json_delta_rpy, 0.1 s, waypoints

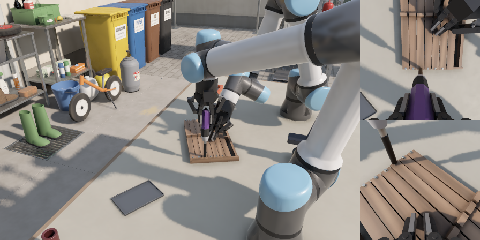R 362 -1 812, 21 58 -78, 94 -34 0, 10. L 354 133 959, 0 0 -100, -90 -44 0, 27. Camera 72 1046 1454, 34 -82 -47, -93 -38 -2

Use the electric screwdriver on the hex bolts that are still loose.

{"right": {"position": {"x": -1.0, "y": 0.1, "z": -9.4}, "rotation": {"roll": -0.9, "pitch": 0.6, "yaw": -0.3}}, "left": {"position": {"x": -0.1, "y": 0.1, "z": -1.5}, "rotation": {"roll": 0.1, "pitch": 0.0, "yaw": -0.1}, "grip": 0.20}}
